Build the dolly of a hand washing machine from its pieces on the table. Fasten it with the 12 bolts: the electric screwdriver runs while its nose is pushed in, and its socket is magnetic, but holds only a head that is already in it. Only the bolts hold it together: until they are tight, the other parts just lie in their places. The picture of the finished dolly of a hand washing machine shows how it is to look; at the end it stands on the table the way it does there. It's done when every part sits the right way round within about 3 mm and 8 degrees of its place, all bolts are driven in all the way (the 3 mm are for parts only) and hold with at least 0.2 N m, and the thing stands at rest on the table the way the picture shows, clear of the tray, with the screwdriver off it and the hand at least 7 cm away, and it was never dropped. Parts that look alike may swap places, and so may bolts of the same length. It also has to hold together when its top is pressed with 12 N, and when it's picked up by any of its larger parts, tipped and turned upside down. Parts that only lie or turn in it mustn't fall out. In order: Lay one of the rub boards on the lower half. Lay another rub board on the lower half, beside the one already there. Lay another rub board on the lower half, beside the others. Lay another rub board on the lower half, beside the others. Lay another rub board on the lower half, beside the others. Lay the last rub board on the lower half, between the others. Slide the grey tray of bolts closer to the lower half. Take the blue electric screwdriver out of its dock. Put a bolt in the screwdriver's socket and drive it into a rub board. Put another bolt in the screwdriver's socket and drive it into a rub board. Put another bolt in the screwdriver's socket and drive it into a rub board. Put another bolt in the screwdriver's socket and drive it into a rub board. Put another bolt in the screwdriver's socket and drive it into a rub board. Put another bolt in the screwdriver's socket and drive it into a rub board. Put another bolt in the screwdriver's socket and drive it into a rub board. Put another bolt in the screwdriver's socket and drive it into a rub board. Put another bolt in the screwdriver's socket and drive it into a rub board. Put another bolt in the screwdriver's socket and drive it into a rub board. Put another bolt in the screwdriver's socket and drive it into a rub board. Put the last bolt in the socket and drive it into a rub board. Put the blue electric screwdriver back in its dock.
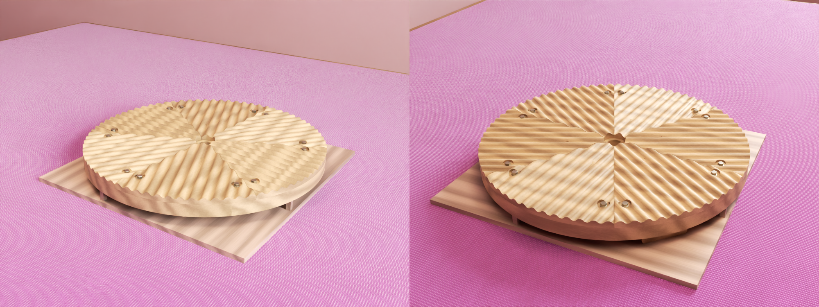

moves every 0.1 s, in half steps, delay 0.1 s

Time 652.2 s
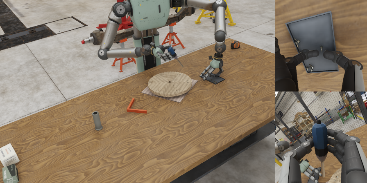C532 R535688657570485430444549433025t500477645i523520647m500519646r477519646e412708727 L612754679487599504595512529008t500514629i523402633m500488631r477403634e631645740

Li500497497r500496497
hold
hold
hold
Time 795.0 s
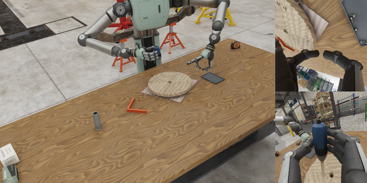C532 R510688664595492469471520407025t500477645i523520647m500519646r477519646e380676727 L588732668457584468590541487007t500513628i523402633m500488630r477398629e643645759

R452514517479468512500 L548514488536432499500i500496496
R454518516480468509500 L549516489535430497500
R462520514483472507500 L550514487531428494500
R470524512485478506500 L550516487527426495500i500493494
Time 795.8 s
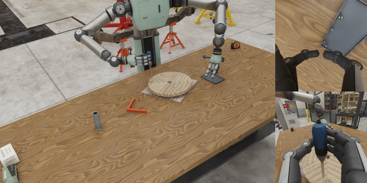C532 R496699669600499501501499400025t500477645i523520647m500519646r477519646e376667726 L609742662489597479552524582007t500513628i523398630m500488630r477398629e635646745

R502518504 L505546502
R501512502 L502532504500498500500i500498498
R499506503 L500516504
L499502503i500498498
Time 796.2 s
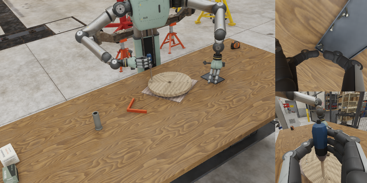C532 R496703669600499501501499400025t500477645i523520647m500519646r477519646e377669726 L611751662491598481546521587007t500513628i523402633m500488630r477398629e632651742

hold
Li500495496
hold
hold
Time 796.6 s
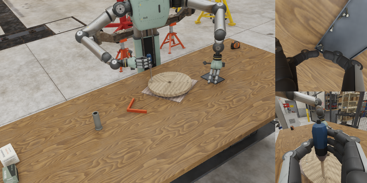C532 R496704669600499501501499400025t500477645i523520647m500519646r477519646e377669726 L610751662491598481546521586007t500513628i523402633m500488630r477398629e632651742

hold
Li500498498
hold
hold
Li500498498
Li500497497
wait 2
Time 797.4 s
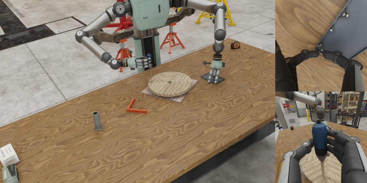C532 R496704669600499501501499400025t500477645i523520647m500519646r477519646e377669726 L610751662491598481546521586007t500513628i523399631m500488630r477398629e632651742

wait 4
R501500502
R500502500
R500504500
hold
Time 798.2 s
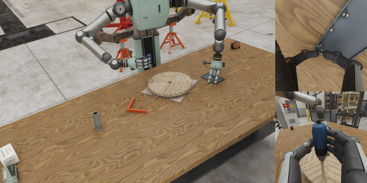C532 R496704669600499501501499400025t500477645i523520647m500519646r477519646e377669726 L610751662491598481546521586007t500513628i523399631m500488630r477398629e632651742

hold
hold
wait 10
R502498504
R500504504
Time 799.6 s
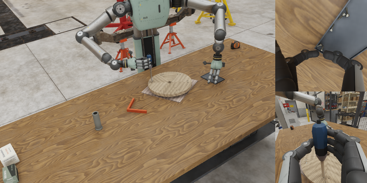C532 R496705669600499501501499400025t500477645i523520647m500519646r477519646e378670725 L610751662491598481546521586007t500513628i523399631m500488630r477398629e632651742

R500508504
R501506502
hold
hold
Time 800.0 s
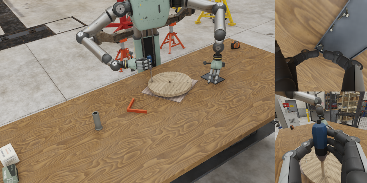C532 R496706669600499501501499400025t500477645i523520647m500519646r477519646e378670725 L610751662491598481546521586007t500513628i523399631m500488630r477398629e632651742

hold
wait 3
R499502503499500503500
R499508503500500504500
hold
